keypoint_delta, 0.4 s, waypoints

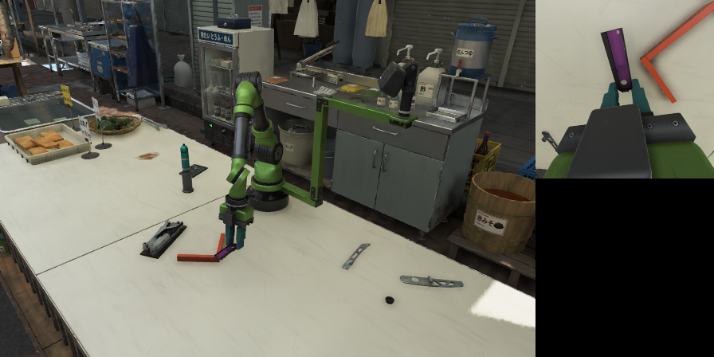R -93 718 995, -6 99 -11, -86 1 52, 26. Camera 785, 0 45 89, 100 -1 0

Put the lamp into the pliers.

R382494611494497490500497477
